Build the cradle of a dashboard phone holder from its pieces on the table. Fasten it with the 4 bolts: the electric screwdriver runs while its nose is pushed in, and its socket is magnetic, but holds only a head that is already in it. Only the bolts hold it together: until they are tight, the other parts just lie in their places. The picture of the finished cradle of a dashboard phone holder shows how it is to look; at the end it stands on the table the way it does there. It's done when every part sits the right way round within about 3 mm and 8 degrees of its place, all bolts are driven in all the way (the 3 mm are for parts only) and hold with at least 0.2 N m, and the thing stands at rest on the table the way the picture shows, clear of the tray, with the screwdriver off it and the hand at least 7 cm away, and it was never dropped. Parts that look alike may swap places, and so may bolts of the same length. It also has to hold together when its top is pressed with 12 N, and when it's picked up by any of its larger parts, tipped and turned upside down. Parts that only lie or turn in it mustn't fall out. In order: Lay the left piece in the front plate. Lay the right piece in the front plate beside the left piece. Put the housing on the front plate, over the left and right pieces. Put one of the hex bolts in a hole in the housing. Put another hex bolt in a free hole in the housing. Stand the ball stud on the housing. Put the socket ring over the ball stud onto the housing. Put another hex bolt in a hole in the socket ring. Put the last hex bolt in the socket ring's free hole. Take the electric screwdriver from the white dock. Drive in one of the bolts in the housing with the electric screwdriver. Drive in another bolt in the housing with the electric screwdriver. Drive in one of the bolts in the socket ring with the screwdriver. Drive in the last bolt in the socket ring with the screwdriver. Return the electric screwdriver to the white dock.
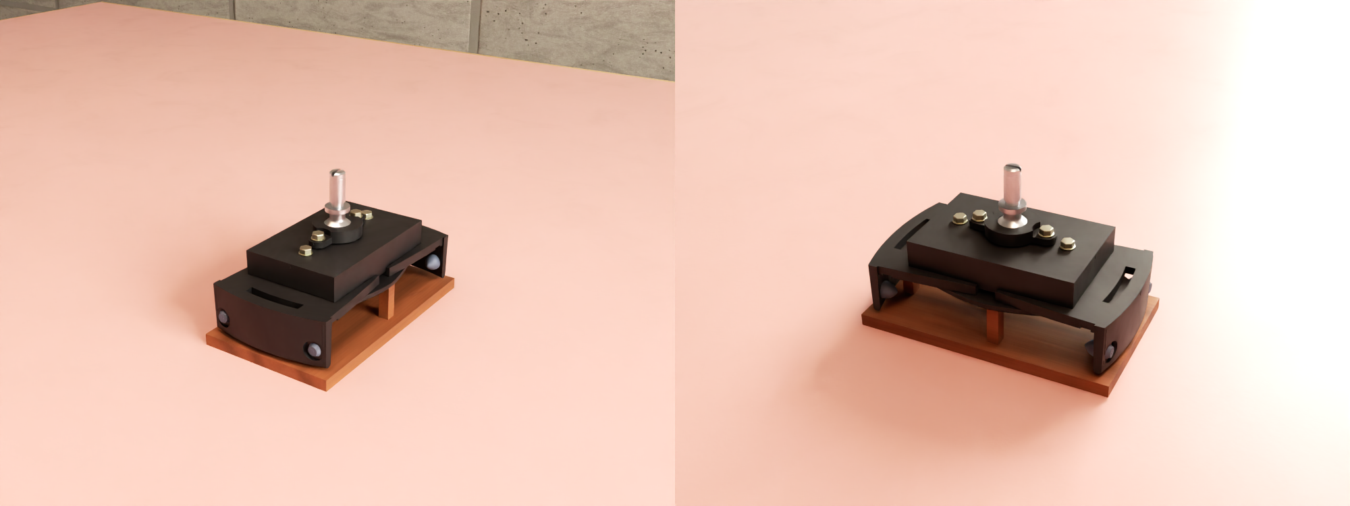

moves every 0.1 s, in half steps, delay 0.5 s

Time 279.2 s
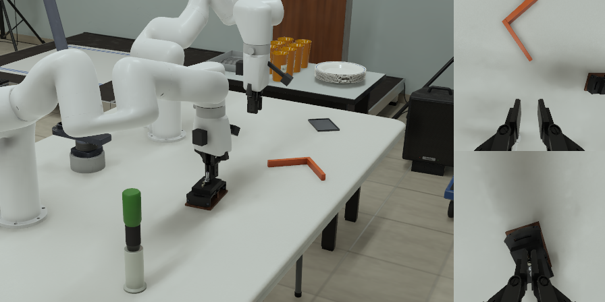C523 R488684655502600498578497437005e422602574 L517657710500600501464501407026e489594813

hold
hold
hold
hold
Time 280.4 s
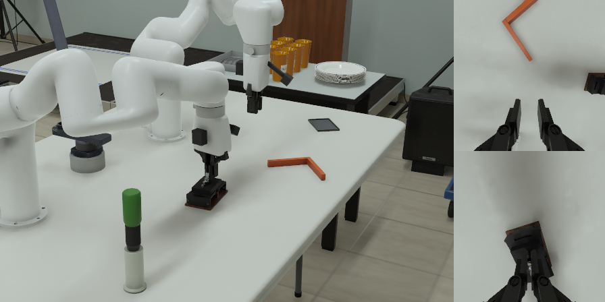C523 R488684655502600498578497437005e422602574 L517657710500600501464501407026e489594813

hold
hold
hold
hold
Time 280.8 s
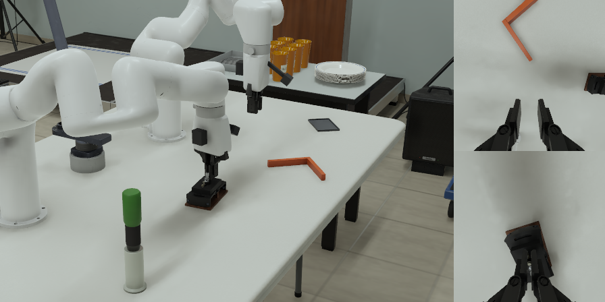C523 R488684655502600498578497437005e422602574 L517657710500600501464501407026e489594813

hold
hold
hold
hold
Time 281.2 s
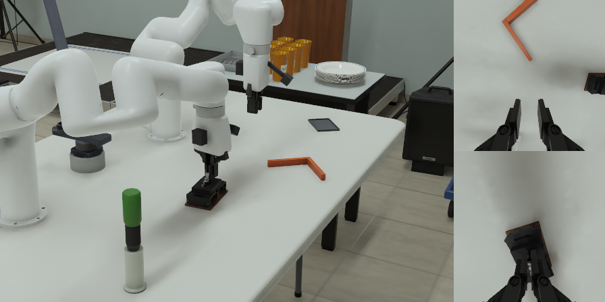C523 R488684655502600498578497437005e422602574 L517657710500600501464501407026e489594813

hold
hold
hold
hold
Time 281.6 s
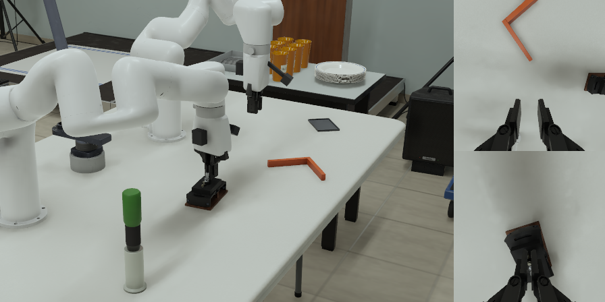C523 R488684655502600498578497437005e422602574 L517657710500600501464501407026e489594813

hold
hold
hold
hold
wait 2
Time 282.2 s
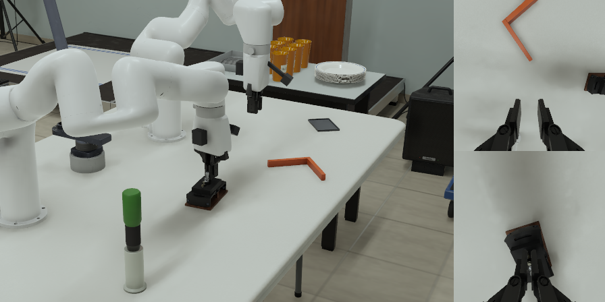C523 R488684655502600498578497437005e422602574 L517657710500600501464501407026e489594813

hold
hold
hold
hold
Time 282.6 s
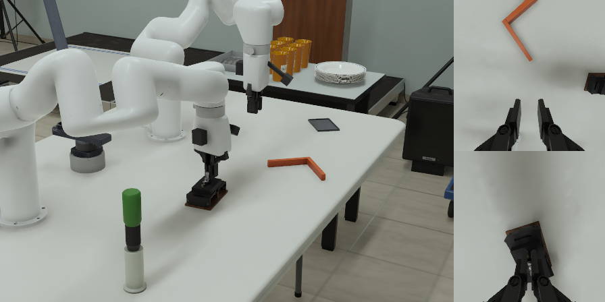C523 R488684655502600498578497437005e422602574 L517657710500600501464501407026e489594813

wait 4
R500500500500500500514
R500500500500500500507
hold
hold
hold
R500488500
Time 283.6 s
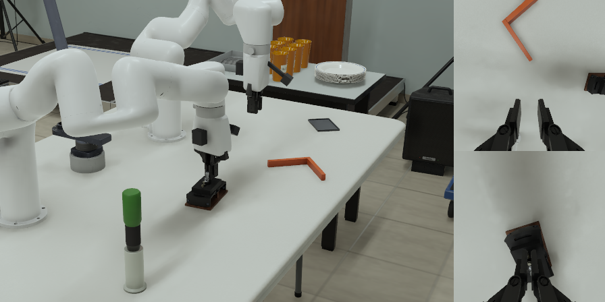C523 R488684655502600498578497437005e422602574 L517657710500600501464501407026e489594813

R500472500500500500540
R500448494500502500540
R493438484500506500540 L498500499
R486438457500516500540 L492502488
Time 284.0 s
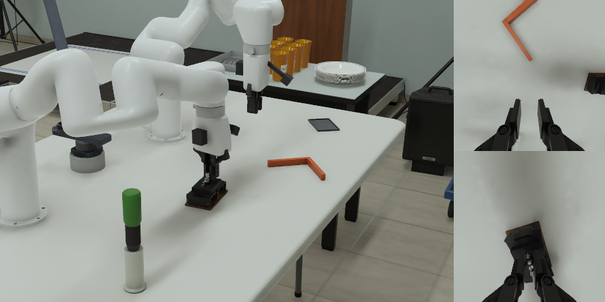C523 R488684655502600498578497437013e422602574 L517657710500600501464501407026e489594813

R475448427500526500536e437480460 L483506473
R471458410502532501500 L472510450
R468462408502534501500 L463514429e532476443
R468460405502534501500 L453516413
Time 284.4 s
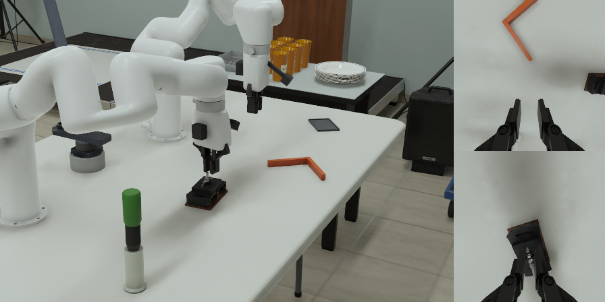C523 R488677654502600498577497437023e419598574 L517657710500600501464501407026e489594813

R469460400502534501500e416496463 L451520406e535470415
R469458400500534503500 L449520402
R466458401500534503500e418500476 L446522402e527476403
R466458401502534501500 L448520404
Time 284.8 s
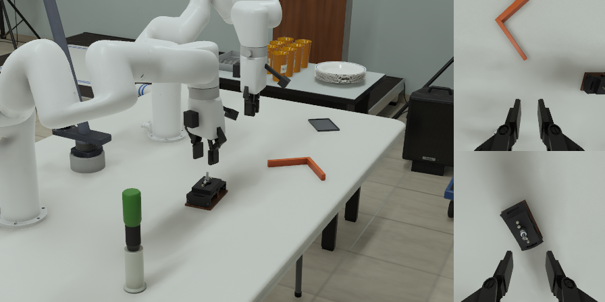C523 R483667640503600498565497424059e404594565 L513658703500600501464501407026e493591805

R465462402502534501500e424504485 L449522405e516486401
R467460402502536501500 L446520400
R465460408500534503500e434502497 L449522402e507498396
R466456401500536503500 L452524408
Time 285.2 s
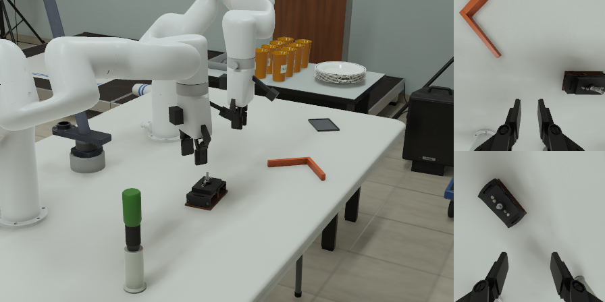C523 R476658620502600498544498410064e386593558 L503662684500600502464501407026e499584786

R466458401500536503500e442502504 L461528422
R469462400502536501500 L476528448
R467468399502536501500e452502507 L485528471
R469474400500536503500 L498520490
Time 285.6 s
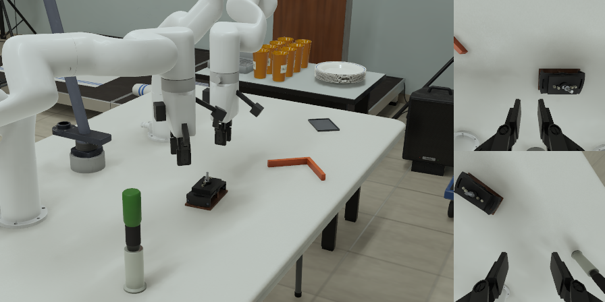C523 R470651603502600499525499403063e374594556 L494666667499600502464502407026e501582770

R467478399500536503500e463500510
R466482401500536500500 L500500497
R466484398500536500500e469502508
R471488410500532503500
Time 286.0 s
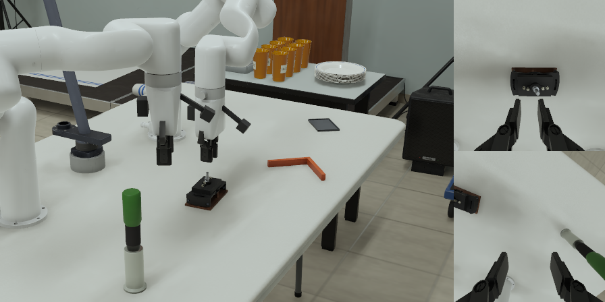C523 R463642580501600500497500400063e359595557 L486672651500600502464502407026e502584751

R477492425500526503500
R482494443499520502500
R487498463500514500500
R494498482
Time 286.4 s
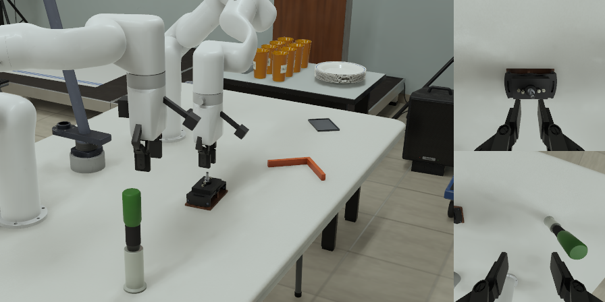C523 R456638559501600500471500404063e351595559 L485674650500600501464501407026e502584751

Re498506496
hold
hold
hold
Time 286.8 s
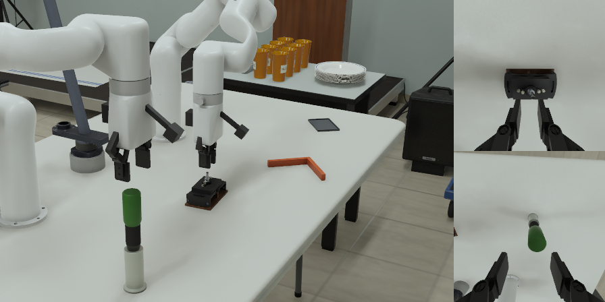C523 R452636546499600501455500411063e349593561 L485674650500600501464501407026e502584751

hold
hold
hold
hold
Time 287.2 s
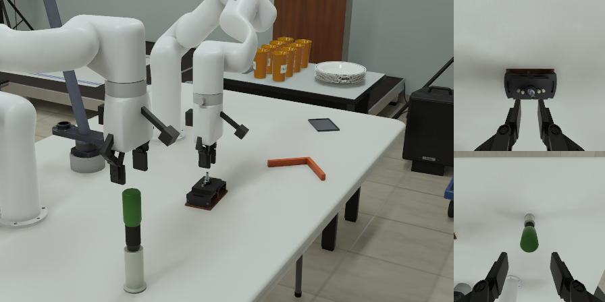C523 R451636544500600501453500412063e349594560 L485674650500600501464501407026e502584751

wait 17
L500502500502500501500
L501506496506502502500
L502512494512504505500
L503516490518506507500
R500500500 L502522491519506508494
L500524494513506506500
L497524500507502504500
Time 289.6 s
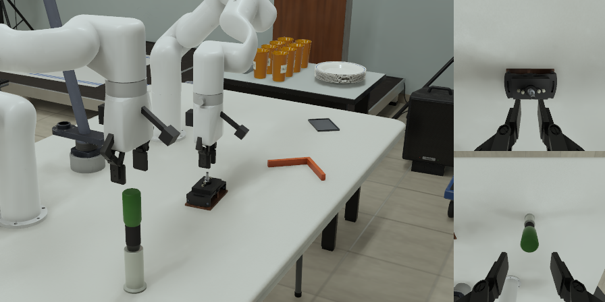C523 R451636544500600501454500411063e349594560 L485675650499600503464502407026e502585750

L499522502
L499516502
L499508502
hold
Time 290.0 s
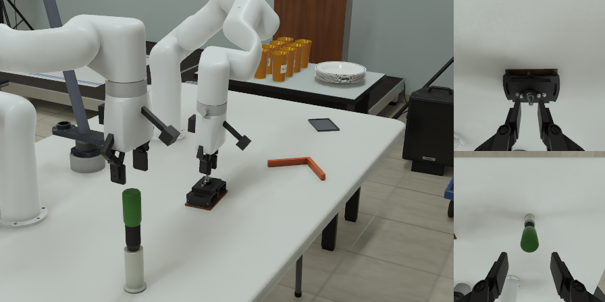C523 R451636544500600501454500411063e349594560 L486679648494599514460510409021e504590742

hold
L501500498500500500480
hold
L500500500
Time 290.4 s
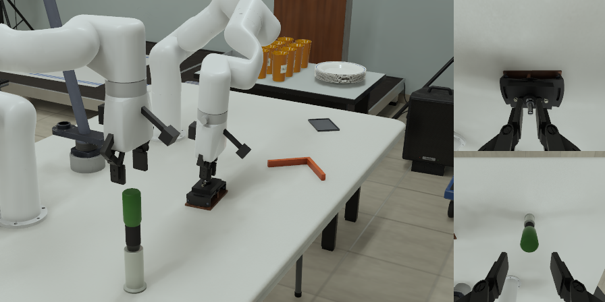C523 R451636544500600501454500411063e349594560 L485682648493599515460511409020e504591741

hold
hold
hold
hold
hold
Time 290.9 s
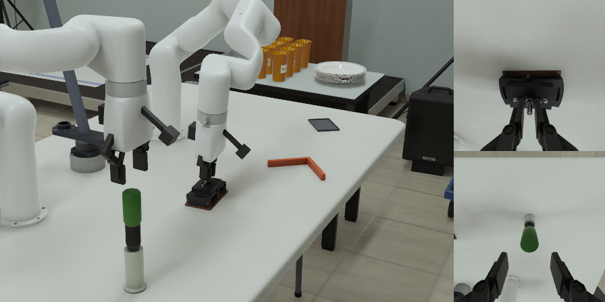C523 R451636544500600501454500411063e349594560 L486682648493599515460511409007e504591741

hold
hold
hold
hold
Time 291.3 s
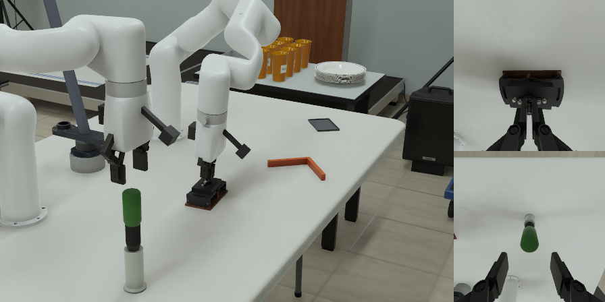C523 R451636544500600501454500411063e349594560 L485682648493599515460511409006e504591741

L500500500496500499500
L500500503491498495500
L499500504487496494500
L497500503487496494500
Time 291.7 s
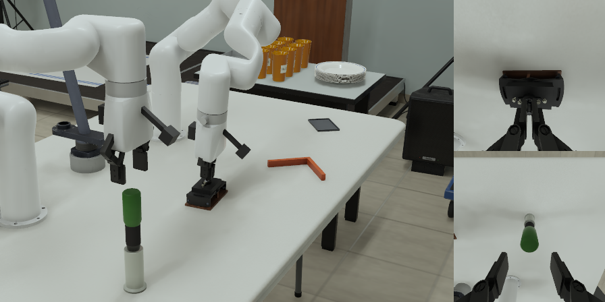C523 R451636544500600501454500411063e349594560 L485682648493599515460511409006e504591741

L499502504487496494500
L499502504487496494500
L500502503490496497500
L500502503496498499517
